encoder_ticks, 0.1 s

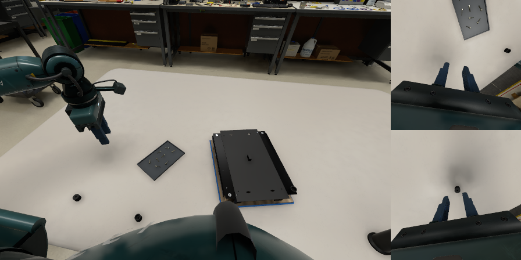R joints 74 88 -87 60 -84 79 1, 328 -695 828, -1 0 -100, -49 -87 0, 32. L joints 105 75 -104 118 -86 89 -22, 382 332 910, 0 0 -100, -90 -43 0, 33. Torso joints 325. Base. Head 10 45. Camera 109 14 1255, 70 12 -71, 17 -98 0
2893,3049,1061,2736,1090,2948,2058,32,3246,2897,866,3394,1070,3058,1801,33,325,0,0,2048,2162,2560

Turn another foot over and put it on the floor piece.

2867,3033,1047,2705,1110,2912,2051,32,3246,2897,866,3394,1070,3058,1801,33,325,0,0,2048,2161,2559
